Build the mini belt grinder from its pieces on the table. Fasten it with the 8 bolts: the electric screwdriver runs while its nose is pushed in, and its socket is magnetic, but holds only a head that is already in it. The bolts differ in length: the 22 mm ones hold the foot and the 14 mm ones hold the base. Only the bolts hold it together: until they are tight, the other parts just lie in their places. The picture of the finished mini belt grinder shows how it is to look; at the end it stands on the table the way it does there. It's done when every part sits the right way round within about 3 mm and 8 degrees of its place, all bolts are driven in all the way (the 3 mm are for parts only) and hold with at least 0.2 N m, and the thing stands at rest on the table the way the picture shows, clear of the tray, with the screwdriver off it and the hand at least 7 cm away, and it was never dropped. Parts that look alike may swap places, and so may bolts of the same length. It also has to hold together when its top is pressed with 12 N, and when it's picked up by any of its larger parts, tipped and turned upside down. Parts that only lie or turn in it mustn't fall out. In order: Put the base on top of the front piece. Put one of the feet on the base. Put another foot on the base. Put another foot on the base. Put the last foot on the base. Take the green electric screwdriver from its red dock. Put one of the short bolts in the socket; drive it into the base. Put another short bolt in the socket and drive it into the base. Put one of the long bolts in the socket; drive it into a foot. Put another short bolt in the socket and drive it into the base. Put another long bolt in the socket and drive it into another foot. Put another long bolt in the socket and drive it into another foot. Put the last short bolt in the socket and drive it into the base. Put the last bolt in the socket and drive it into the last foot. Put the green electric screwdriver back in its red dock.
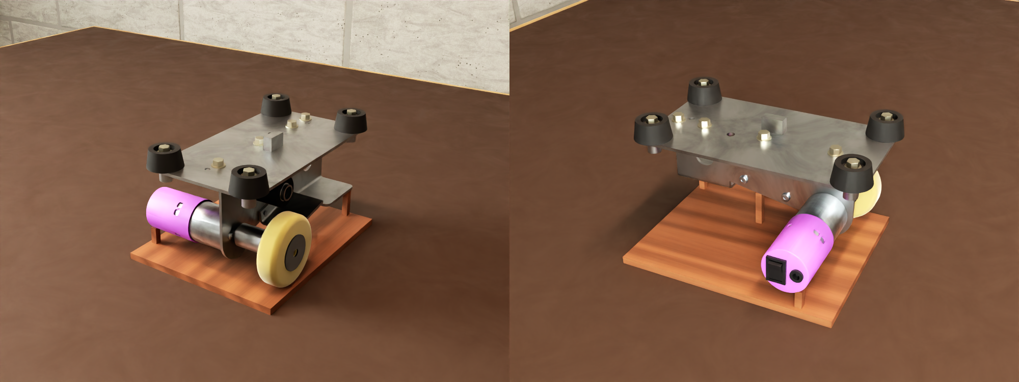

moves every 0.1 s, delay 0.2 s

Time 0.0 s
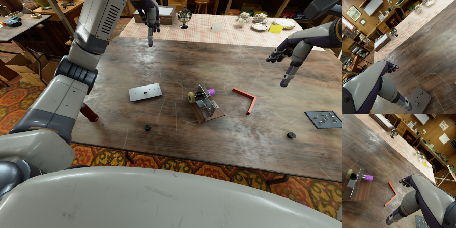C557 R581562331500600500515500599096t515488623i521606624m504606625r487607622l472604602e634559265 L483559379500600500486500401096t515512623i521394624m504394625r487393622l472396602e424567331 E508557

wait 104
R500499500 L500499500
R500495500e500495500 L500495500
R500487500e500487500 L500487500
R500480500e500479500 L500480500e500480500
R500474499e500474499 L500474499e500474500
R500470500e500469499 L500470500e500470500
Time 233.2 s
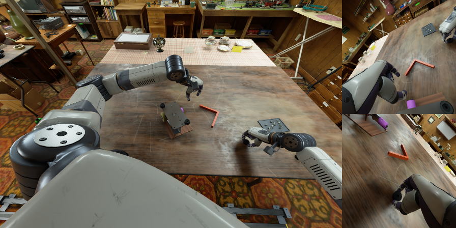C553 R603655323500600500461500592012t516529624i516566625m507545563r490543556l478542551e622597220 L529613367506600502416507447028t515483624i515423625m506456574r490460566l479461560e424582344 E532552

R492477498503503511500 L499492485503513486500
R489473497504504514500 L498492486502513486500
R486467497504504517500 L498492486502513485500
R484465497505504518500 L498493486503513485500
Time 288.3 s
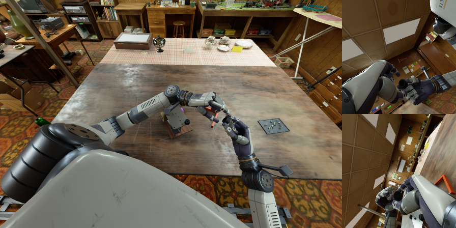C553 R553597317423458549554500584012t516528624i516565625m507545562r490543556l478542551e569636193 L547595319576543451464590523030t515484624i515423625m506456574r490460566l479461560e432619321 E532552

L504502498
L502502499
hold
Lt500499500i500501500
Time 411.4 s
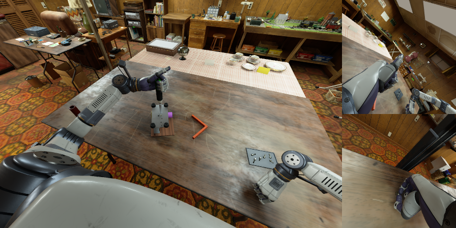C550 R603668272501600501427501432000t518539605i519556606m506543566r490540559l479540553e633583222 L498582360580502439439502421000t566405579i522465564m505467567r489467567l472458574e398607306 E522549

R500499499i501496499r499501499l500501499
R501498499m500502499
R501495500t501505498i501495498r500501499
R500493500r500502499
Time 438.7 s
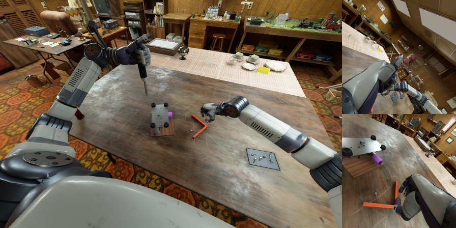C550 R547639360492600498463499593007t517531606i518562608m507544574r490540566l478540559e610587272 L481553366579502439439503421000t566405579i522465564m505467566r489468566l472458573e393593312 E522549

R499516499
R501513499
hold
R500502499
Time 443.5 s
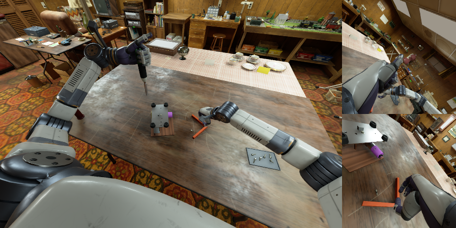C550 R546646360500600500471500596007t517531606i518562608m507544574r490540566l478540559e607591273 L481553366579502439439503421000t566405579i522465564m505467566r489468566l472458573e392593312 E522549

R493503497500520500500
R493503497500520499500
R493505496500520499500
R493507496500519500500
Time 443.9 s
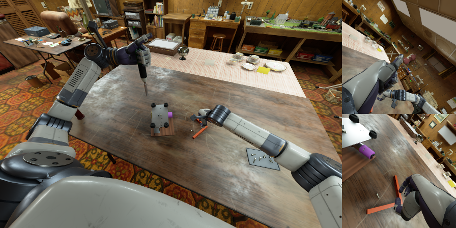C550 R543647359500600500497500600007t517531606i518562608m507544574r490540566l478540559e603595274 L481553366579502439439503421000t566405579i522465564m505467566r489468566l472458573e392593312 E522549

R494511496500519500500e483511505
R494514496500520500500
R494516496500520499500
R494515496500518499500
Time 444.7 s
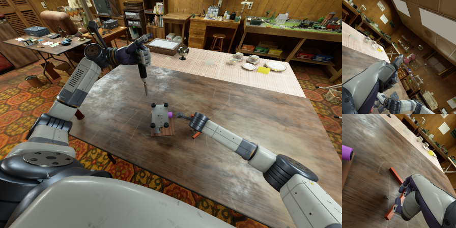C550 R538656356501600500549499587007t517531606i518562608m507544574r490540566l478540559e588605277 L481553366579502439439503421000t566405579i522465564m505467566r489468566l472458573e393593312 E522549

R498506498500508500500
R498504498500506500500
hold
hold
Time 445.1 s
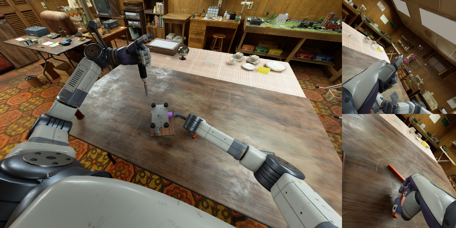C550 R537660355500600500562500578007t517531606i518562608m507544574r490540566l478540559e583607278 L481553366579502439439503421000t566405579i522465564m505467566r489468566l472458573e393593312 E522549

R500500500
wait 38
R500501500
R499503501
R498505501
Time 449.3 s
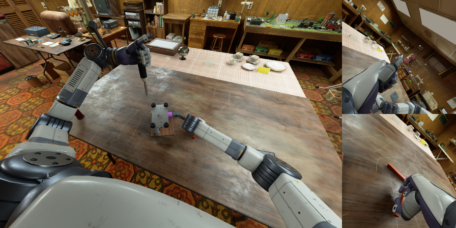C550 R536660355500600500564500577007t517531606i518562608m507544574r490540566l478540559e582607279 L481553366579502439439503421000t566405579i522465564m505467566r489468566l472458573e392593312 E522549

R498505502500501500500
R498505502
R498505501
R499505501
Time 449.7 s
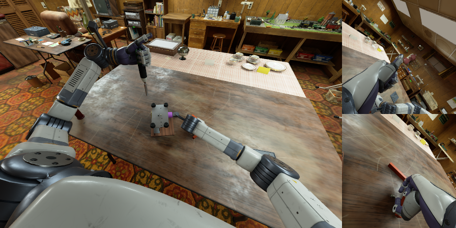C550 R536662355500600500565500576007t517531606i518562608m507544574r490540566l478540559e581608279 L481553366579502439439503421000t566405579i522465564m505467566r489468566l472458573e392593312 E522549

R500505501
R500506501
R500507501
R500506500
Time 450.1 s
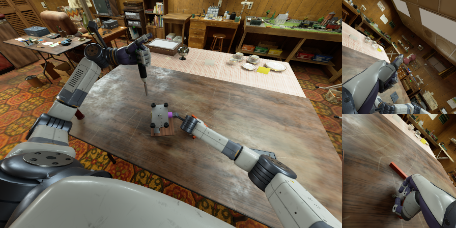C550 R535664356500600500565500576007t517531606i518562608m507544574r490540566l478540559e579609279 L481553366579502439439503421000t566405579i522465564m505467566r489468566l472458573e392593312 E522549

R499504500
R499502500
R500502500
R500503499
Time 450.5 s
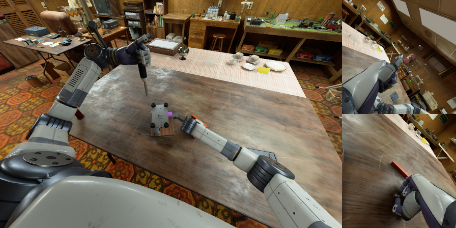C550 R535667356500600500565500576007t517531606i518562608m507544574r490540566l478540559e578609278 L481553366579502439439503421000t566405579i522465564m505467566r489468566l472458573e392593312 E522549

R500503499
R500502500
R500503500
R500500500
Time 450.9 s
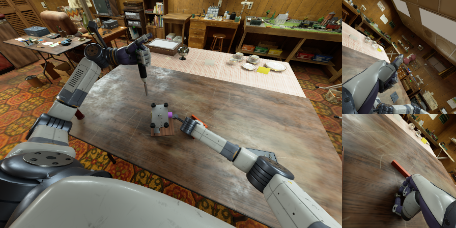C550 R535667356501600500565500576007t517531606i518562608m507544574r490540566l478540559e578610278 L481553366579502439439503421000t566405579i522465564m505467566r489468566l472458573e392593312 E522549

Ri500501501
hold
hold
hold
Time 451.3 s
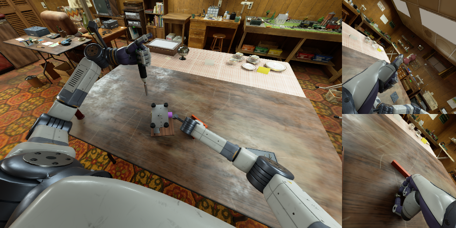C550 R535667356500600500565500576007t517531606i518562607m507544574r490540566l478540559e578610278 L481553366579502439439503421000t566405579i522465564m505467566r489468566l472458573e392593312 E522549

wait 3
R500502499t500501500i500500501
R500502499499499501500t500502499i500499499
Rt500504498i500496498m500500498r500501498l501500498
Rt501506497i501494497m500500497r500500497
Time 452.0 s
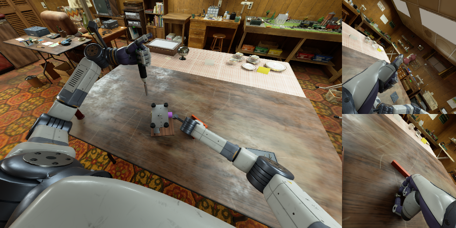C550 R535667356500600500565500576007t517531606i518562608m507544574r490540566l478540559e578610278 L481553366579502439439503421000t566405579i522465564m505467566r489468566l472458573e393593312 E522549

Ri501495498m500500497r500500497l501500497
Rt501504499i501497499m500500497r500500497
Ri500498500m500500497r500500497l500500498
Rt500501501i500499501m500500497r500500497l500500498
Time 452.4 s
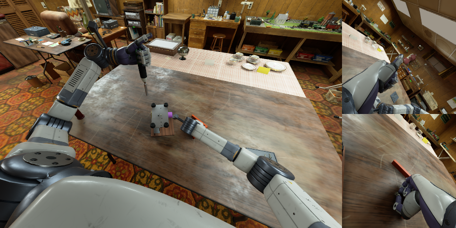C550 R535668356500600499564501577000t518537604i519557605m507544571r490540563l479540557e578610278 L481553366579502439439503421000t566405579i522465564m505467566r489468566l472458573e393593312 E522549

Rt500502500i500498500m500500497r500500497l500500498
Rt499503500i500497500m500500497l500501498
Rt500503499m500500497r500501497l500501498
Rt500503499i501496499m500500497l500501498
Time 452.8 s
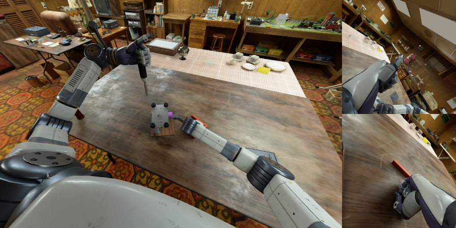C550 R535668356500600499564501577000t518539604i519556606m507544567r490540560l479540555e578610278 L481553366579502439439503421000t566405579i522465564m505467566r489468566l472458573e392593312 E522549

Rt500504499m500501498r500501498l500501498
R500500500m500501498r500501498l500501498
R500499500
R500496500t500505498i500496499r499501499
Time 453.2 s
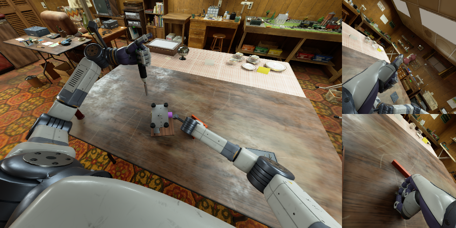C550 R535668356500600499564501577000t518539605i519555606m507544564r490541557l478541552e578610278 L481553366579502439439503421000t566405579i522465564m505467566r489468566l472458573e392593312 E522549

R500493500r499502499
R500490500i501495498
R500488500
R500490500
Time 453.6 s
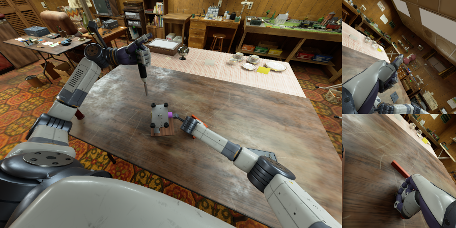C550 R535666356500600499564501577000t518540605i519555607m507545563r490543556l478542551e579610278 L481553366579502439439503421000t566405579i522465564m505467566r489468566l472458573e393593312 E522549

Ri500494497
R500499499t501505498
hold
Ri501495497
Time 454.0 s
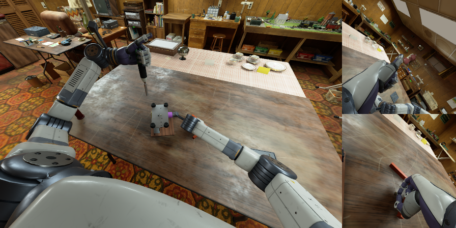C550 R535663356500600499564501576000t518540605i519554607m507545563r490543556l478542551e579609279 L481553366579502439439503421000t566405579i522465564m505467566r489468566l472458573e393593312 E522549

R500500500
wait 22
Rt502505498
hold
hold
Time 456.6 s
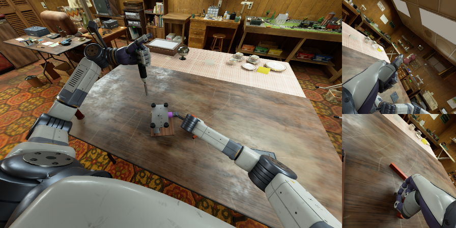C550 R535663356500600499564501577000t518540606i519554607m507545563r490543556l478542551e579609279 L481553366579502439439503421000t566405579i522465564m505467566r489468566l472458573e392593312 E522549

hold
hold
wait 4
Rt500505497
hold
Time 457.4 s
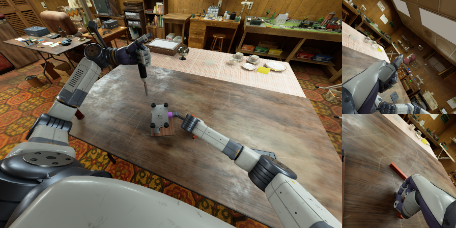C550 R535663356500600499564501577000t519540606i519554607m507545563r490543556l478542551e579609279 L481553366579502439439503421000t566405579i522465564m505467566r489468566l472458573e392593312 E522549

hold
R500499500t501507496i502492495r500500501
R500494500t502512492i503488491m500500501l500500501
R500491500t502516490i503485489
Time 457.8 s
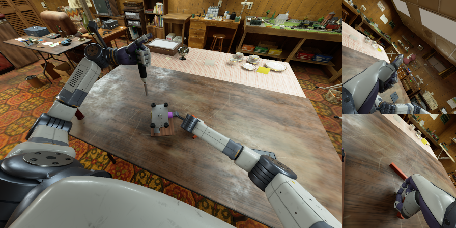C550 R535663356500600499564501577000t518540606i519554607m507545563r490543556l478542551e579609279 L481553366579502439439503421000t566405579i522465564m505467566r489468566l472458573e392593312 E522549

R501493499
Ri504484489r500500499l501500499
Rm500500499
hold
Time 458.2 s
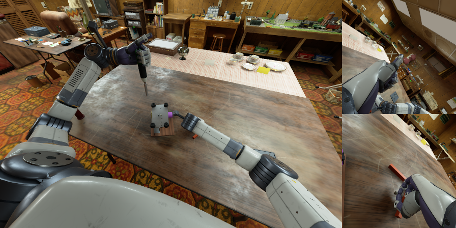C550 R535660356500600499564501577000t519541605i519554607m507545564r490543557l478542552e580608279 L481553366579502439439503421000t566405579i522465564m505467566r489468566l472458573e393593312 E522549

hold
hold
R500497500i504484488
R500488500
R503481499501498500500
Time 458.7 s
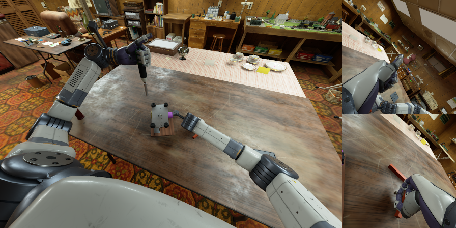C550 R535660356500600499564501577000t519541606i519554608m507545563r490543556l478542551e580608279 L481553366579502439439503421000t566405579i522465564m505467566r489468566l472458573e393593312 E522549

R508484495501492500500
R514490490500486500500e530492490
R518494487499482500500
R520495486500481500500
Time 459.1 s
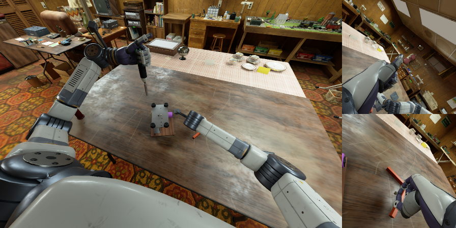C550 R537654355500600500559500581000t519541606i519554608m507545563r490543556l478542551e584607278 L481553366579502439439503421000t566405579i522465564m505467566r489468566l472458573e393593312 E522549

R520496486500480500500
R520496486500480500500
R520497486500480500500
R520497486500480500500
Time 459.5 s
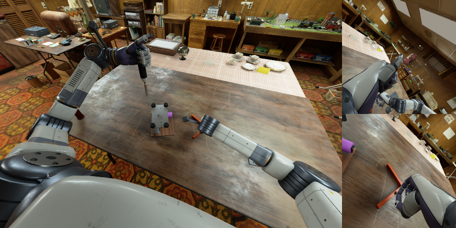C550 R545652349500600500534500594000t519541606i519554608m507545563r490543556l478542551e598603271 L481553366579502439439503421000t566405579i522465564m505467566r489468566l472458573e392593312 E522549

R519497487500481501500e530484480
R519497487500481501500
R519497487500480500500
R519498486499480500500
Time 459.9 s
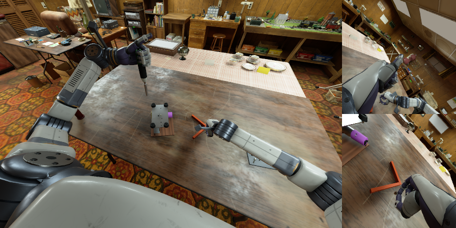C550 R553651344500600500507500600000t519541606i519554608m507545563r490543556l478542551e611598263 L481553366579502439439503421000t566405579i522465564m505467566r489468566l472458573e392593312 E522549

R519497486500480500500
R519496486500481502500
R518495487499483505500
R514492492497487508500
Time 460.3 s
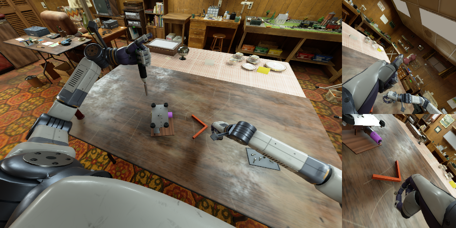C550 R560650338501600500479500598000t519541606i519554608m507545563r490543556l478542551e621592254 L481553366579502439439503421000t566405579i522465564m505467566r489468566l472458573e392593312 E522549

R507489498496494513500
R500486504495501517500
R496487506494505518500
R496487506494506518500 L502500499
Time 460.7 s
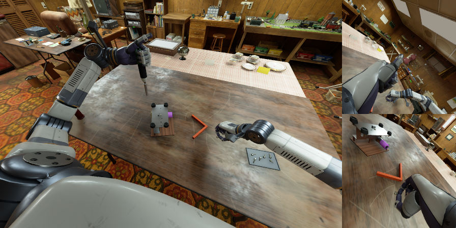C550 R564646335487599496465500594000t519541606i519554608m507545563r490543556l478542551e627585248 L481553366579502439439503421000t566405579i522465564m505467566r489468566l472458573e392593312 E522549

R495487505494506518500 L510500496
R495487505494506519500 L520501493
R495488505494505519500 L528502491
R495489505495505519500 L533503490
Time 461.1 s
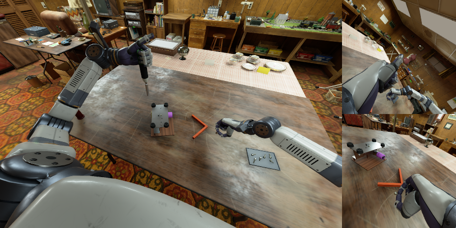C550 R562640337462592490473499596000t519541606i519554608m507545563r490543556l478542551e627585247 L483553365579502439439503421000t566405579i522465564m505467566r489468566l472458573e393593313 E522549

R493489506496505519500 L535503489
R492490506496505519500 L536503488
R493490506496505519500 L536502487
R493490505497505519500e495512497 L536503487
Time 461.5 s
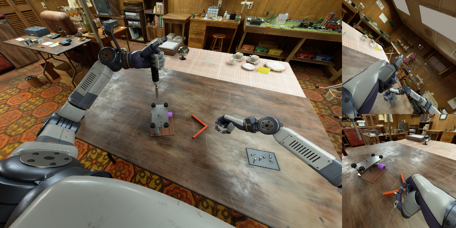C550 R558635340438577488480500598000t519541606i519554608m507545563r490543556l478542551e626589246 L497555361579502439439503421000t566405579i522465564m505467566r489468566l472458573e397596315 E522549

R493490505497505519500 L535502487
R493490505498505519500 L535503487e511500509
R493491505498505519500t501515491 L535502487
R492493506498505519500 L535503487
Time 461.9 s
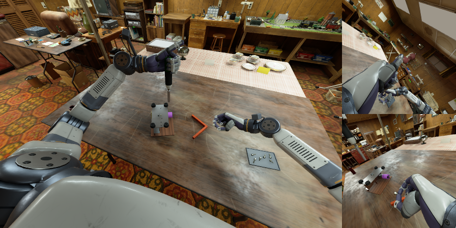C550 R554630342419557489487500599000t519541606i519554608m507545563r490543556l478542551e623594246 L511556356579502439439503421000t566405579i522465564m505467566r489468566l472458573e403598319 E522549

R491495506498504520500 L536503488
R491496506499504520500i504484487 L536503489500499501500
R490496505499505519500 L537501489
R490496505499504519500 L536501488
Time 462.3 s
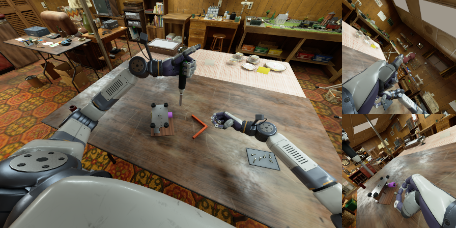C550 R551627345406533494493500600000t519541606i519554608m507545563r490543556l478542551e618603244 L526558351579502439439503421000t566405579i522465564m505467566r489468566l472458573e410598323 E522549

R490498505499503519500 L536502488
R490499505500502519500 L535504488
R490500505500502517500 L533505488r499498494e521498510
R491500505500501514500e473522501 L530505489
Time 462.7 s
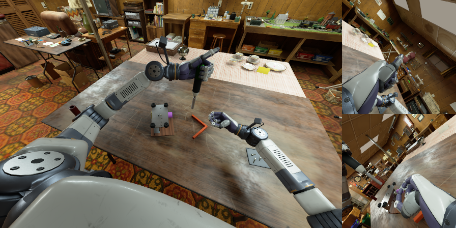C550 R546624347400506498498500600000t519541606i519554608m507545563r490543556l478542551e610613244 L541559346579502439439503421000t565405579i522465564m505467566r489468566l472458573e419598328 E522549

R493499504500501512500e472520501 L525505490
R495499503500501511500 L520505492m500496493
R496500502500501508500 L515505493
R497501502500500506500 L511503494
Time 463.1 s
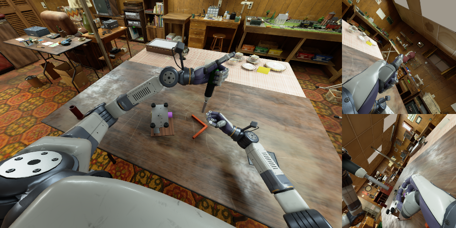C550 R543623349401486500500499600000t519541606i519554608m507545563r490543556l478542551e599622244 L553561342579502439439503421000t565405579i522465563m505467566r488468565l472458573e428599331 E522549

L506501497
hold
hold
hold
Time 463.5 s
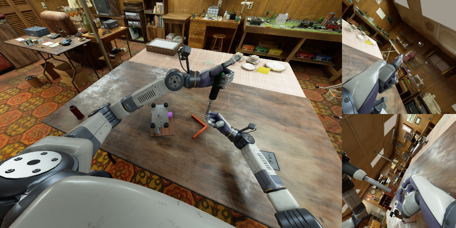C550 R543623350402479500500499600000t519541606i519554608m507545563r490543556l478542551e594625245 L557562340580502439439503420000t565405579i522465563m505467566r488468565l472458573e432599331 E522549

hold
hold
hold
hold
hold
hold
hold
hold
hold
Ri504483487
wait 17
Ri504483486
hold
hold
hold
hold
hold
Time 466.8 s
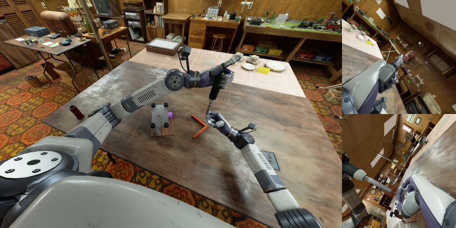C550 R543623350402479500500499600000t519541606i519554608m507545563r490543556l478542551e594625245 L557562340580502440440503420000t565405579i522465563m505467566r488468565l472458573e432599331 E522549

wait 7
Rt501514492
hold
hold
hold
R499499500
R498497500
R497495500
R498495500
R499495500
R500496500
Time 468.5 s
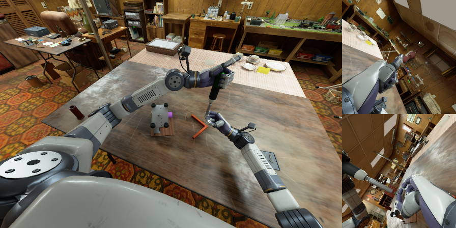C550 R542622350402479500500499600000t519541606i519554608m507545563r490543556l478542551e594625245 L557562340580502440440503420000t565405579i522465563m505467566r488468565l472458573e432599331 E522549

R500496500
R500496500
R499495501
R499494502
